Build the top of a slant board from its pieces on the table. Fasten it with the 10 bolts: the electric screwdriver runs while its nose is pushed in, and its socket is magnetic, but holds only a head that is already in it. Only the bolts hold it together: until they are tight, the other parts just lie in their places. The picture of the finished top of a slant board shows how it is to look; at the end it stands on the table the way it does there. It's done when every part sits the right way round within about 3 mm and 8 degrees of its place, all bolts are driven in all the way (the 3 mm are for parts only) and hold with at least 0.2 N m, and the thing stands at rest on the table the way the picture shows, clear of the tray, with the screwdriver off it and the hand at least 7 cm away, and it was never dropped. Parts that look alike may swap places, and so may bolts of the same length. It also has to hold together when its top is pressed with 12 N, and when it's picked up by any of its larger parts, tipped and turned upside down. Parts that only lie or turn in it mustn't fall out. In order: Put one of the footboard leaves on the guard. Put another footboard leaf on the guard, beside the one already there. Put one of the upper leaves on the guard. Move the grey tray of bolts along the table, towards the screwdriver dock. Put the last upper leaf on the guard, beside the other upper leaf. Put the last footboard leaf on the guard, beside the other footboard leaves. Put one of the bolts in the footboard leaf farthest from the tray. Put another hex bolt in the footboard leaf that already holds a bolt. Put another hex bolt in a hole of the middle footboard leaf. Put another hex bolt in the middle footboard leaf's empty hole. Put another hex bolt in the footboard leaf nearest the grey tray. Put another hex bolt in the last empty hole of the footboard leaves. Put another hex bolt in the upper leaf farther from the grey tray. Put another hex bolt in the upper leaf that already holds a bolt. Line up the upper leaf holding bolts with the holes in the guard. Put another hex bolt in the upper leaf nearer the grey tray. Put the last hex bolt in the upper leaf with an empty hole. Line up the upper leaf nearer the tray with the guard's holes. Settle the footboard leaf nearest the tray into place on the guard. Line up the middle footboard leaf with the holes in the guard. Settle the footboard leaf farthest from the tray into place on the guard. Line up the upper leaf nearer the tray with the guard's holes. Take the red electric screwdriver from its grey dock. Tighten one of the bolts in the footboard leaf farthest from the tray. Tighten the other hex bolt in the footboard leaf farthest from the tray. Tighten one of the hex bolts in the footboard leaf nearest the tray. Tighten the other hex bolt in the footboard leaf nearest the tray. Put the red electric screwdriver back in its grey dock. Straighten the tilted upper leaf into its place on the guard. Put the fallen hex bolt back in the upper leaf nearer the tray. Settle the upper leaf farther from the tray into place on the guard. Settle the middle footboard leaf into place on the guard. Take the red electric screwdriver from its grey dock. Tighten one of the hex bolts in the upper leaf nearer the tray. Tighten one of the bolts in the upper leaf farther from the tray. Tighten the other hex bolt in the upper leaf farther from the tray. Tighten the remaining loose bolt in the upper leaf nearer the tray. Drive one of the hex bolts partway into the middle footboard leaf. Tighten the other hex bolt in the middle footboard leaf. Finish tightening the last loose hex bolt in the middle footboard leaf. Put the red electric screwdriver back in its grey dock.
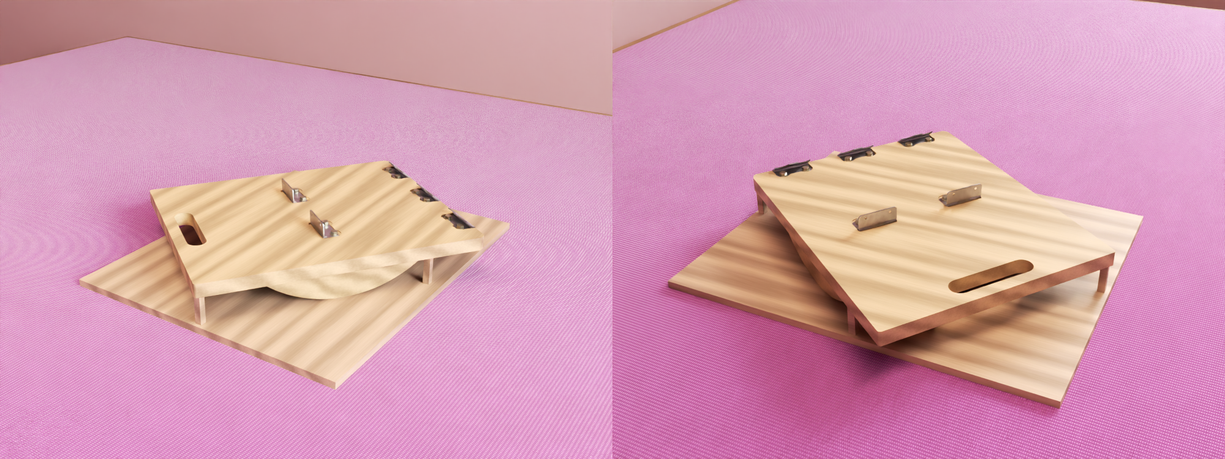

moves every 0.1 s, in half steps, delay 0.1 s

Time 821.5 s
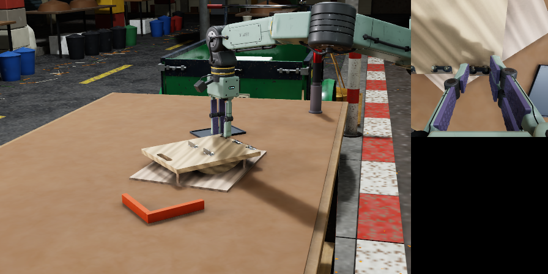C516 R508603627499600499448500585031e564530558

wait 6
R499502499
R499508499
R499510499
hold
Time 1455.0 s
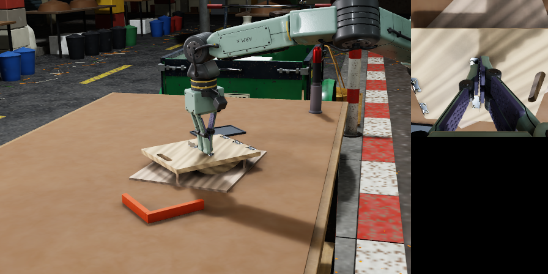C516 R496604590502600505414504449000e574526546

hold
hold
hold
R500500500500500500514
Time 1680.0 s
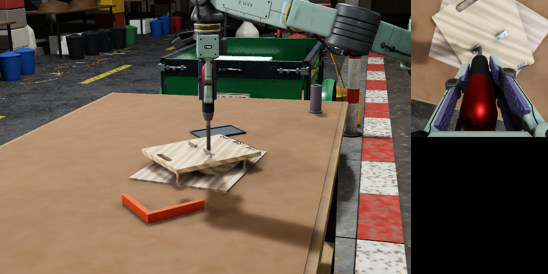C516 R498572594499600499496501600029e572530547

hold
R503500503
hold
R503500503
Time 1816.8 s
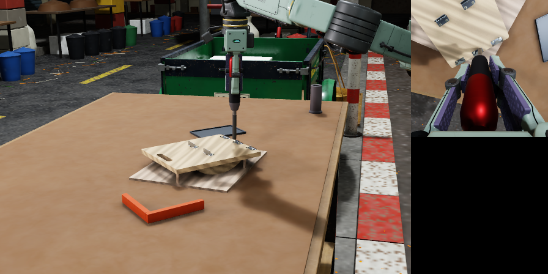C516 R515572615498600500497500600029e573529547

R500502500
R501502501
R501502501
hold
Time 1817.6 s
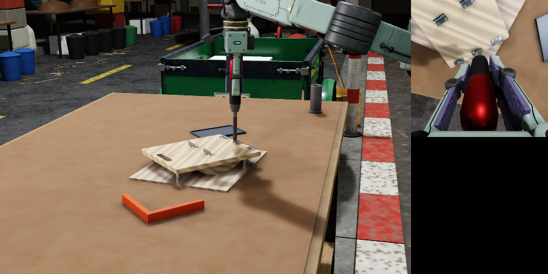C516 R515573615499600500497500600029e573529547

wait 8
R499498499
R497498497
hold
R500500497
R500500497
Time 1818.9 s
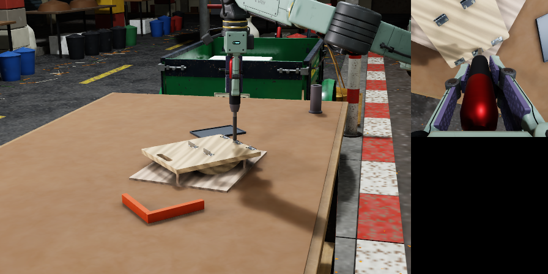C516 R515572615499600500497500600029e573529547

R499500496
hold
R499500496
hold
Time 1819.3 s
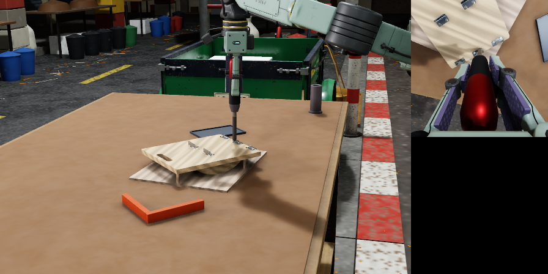C516 R515572615499600501497499600029e573529546

hold
R499500499
hold
hold
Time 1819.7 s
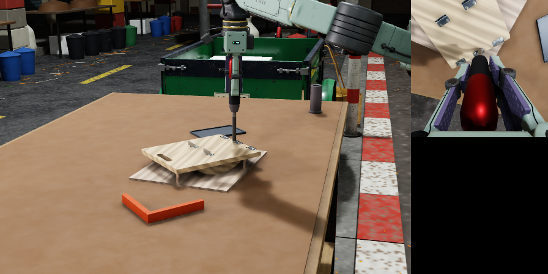C516 R515572614499600500496499600029e573529546

R500500500
hold
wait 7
R500496500
hold
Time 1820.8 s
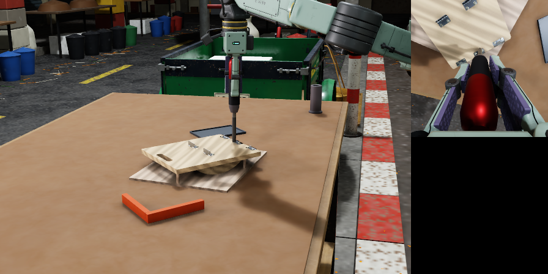C516 R515573614498600500497500600029e573529546

R500494500
R500492500
R501488501
R501490501
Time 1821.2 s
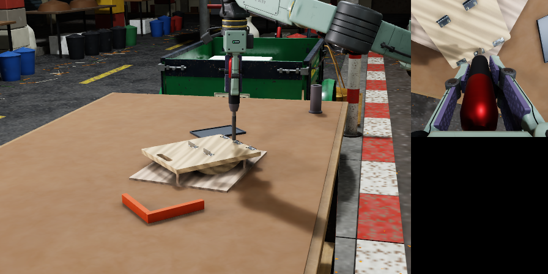C516 R515572614499600500496500600029e573529547

hold
R500496500
hold
hold
hold
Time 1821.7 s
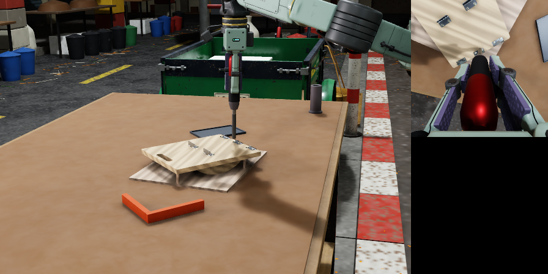C516 R515571614498600500497500600029e573528547

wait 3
R507496502
R518490504
R524486505
R524488505
R516492502
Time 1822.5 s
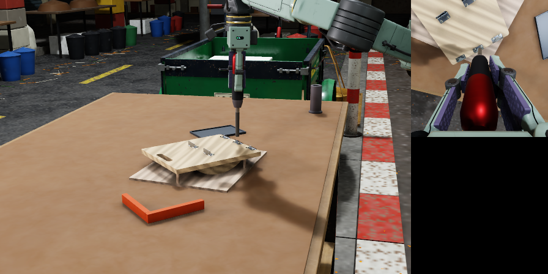C516 R518569615498600500497500600029e574527546

hold
R503498500
hold
hold
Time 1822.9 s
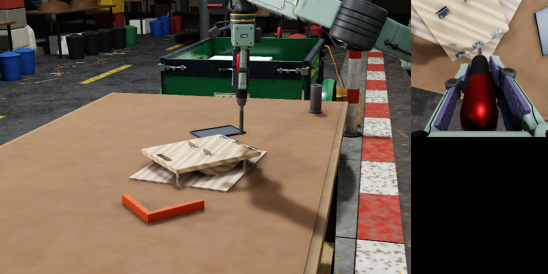C516 R520568615498600500496500600029e575527545

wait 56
R492502500
R482508501
R477510500
R479510498
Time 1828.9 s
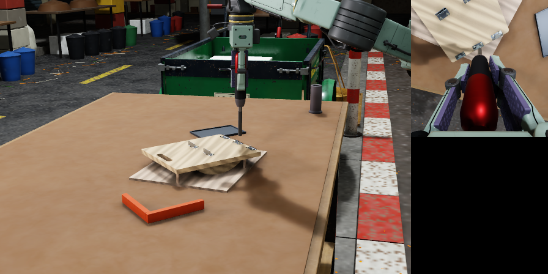C516 R518569615499600500497500600029e574527546

R489506497
hold
hold
hold
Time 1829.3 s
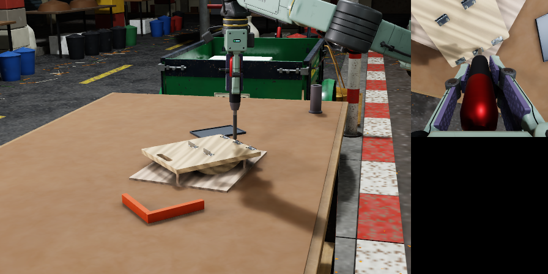C516 R515571615499600500497500600029e573528547

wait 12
R499498501
R499500501
R499502501
R501504501
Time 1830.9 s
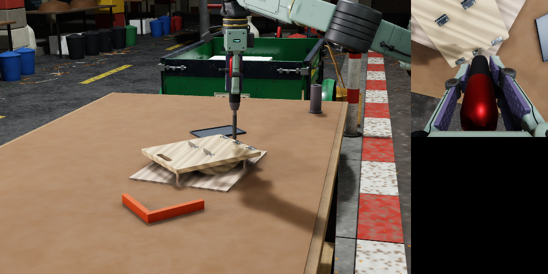C516 R515571615499600500497500600029e573528547

R501504501
R500502500
R499502499
hold
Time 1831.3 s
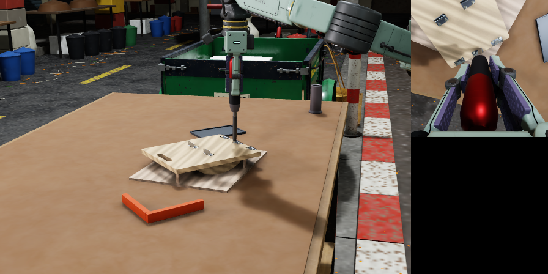C516 R515572615498600500497500600029e573529547

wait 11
R500502500
R499502499
hold
hold
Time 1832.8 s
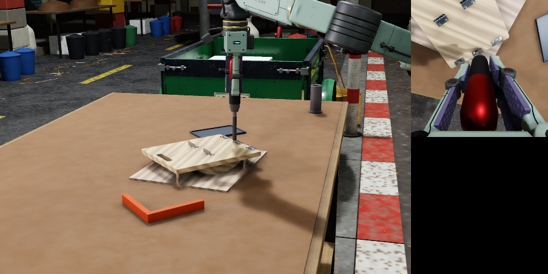C516 R515572615499600500497500600029e573529547

R500502497
hold
R499502496
hold
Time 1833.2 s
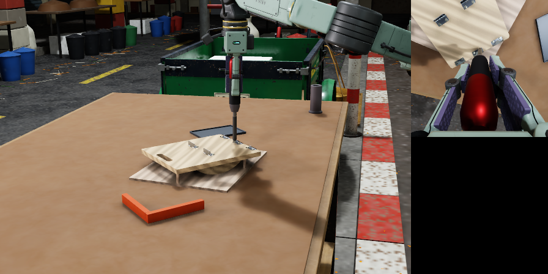C516 R515572615499600501497499600029e573529547

R497502497
R497502497
R499502496
hold
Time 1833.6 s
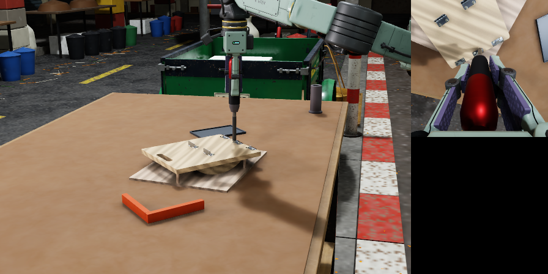C516 R515572614499600501497499600029e573529547

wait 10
R499502499
hold
R500500500
R500498500
R500494500
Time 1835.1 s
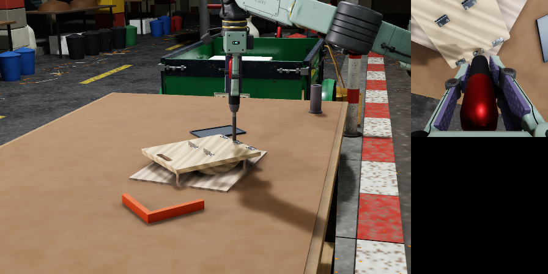C516 R515572614499600501497499600029e573529546

R500490500
R501488501
hold
hold
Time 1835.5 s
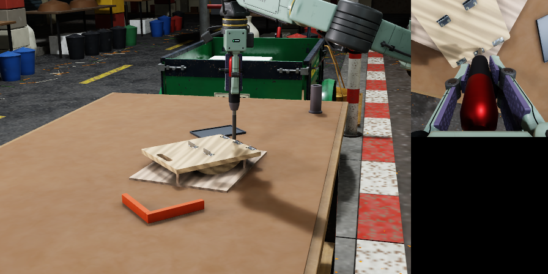C516 R515571614498600500496500600029e573528547

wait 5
R503496500
R513492502
R521488505
R524488505
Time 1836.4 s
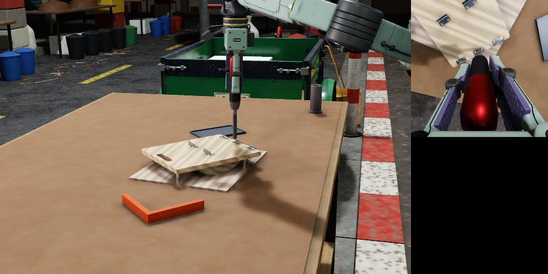C516 R516570614498600500497500600029e573528546

R523490503
hold
R506496500
hold
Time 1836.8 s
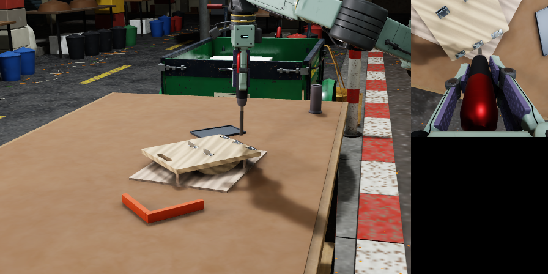C516 R520569615498600500497500600029e575527545

R500498500
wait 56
R500500503
R498508516
R497518523
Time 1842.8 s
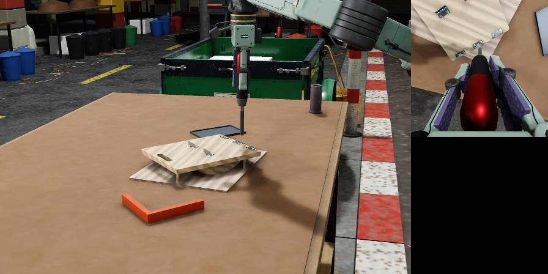C516 R520569615498600500496500600029e575527545

R498522516
R500522503
R499516499
R497510500
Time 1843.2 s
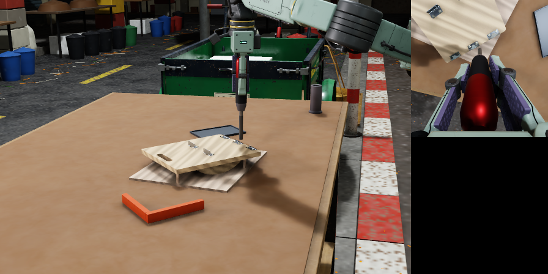C516 R520573618498600500497500600029e573528547

hold
hold
R500498497
hold
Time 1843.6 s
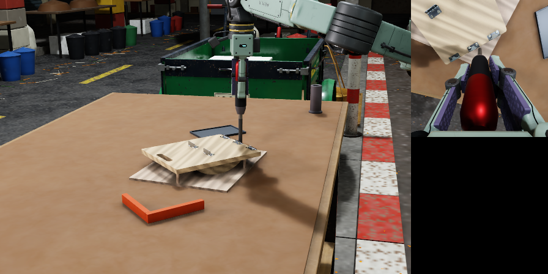C516 R519575618498600500497500600029e573529546

R499498499
R499498499
R497498500
R496498499
